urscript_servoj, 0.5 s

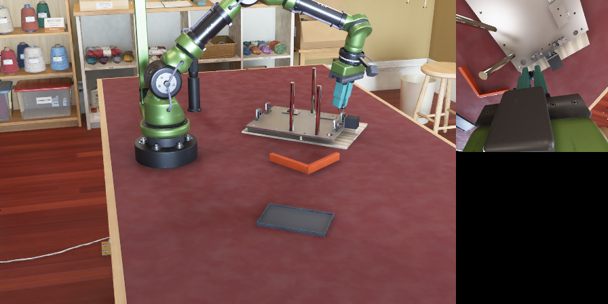R joints -6 43 -17 72 -132 -90 73, 497 0 117, -11 17 -98, 88 48 -1, 12. Camera -162 -1522 617, 20 91 -37, 98 -22 -1
servoj([-0.1049, 0.7435, -0.2998, 1.2587, -2.3034, -1.5650, 1.2802])
rq_move(222)

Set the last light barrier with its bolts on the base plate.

servoj([-0.2617, 0.8407, -0.2113, 1.1378, -2.3733, -1.5518, 1.2377])
rq_move(235)
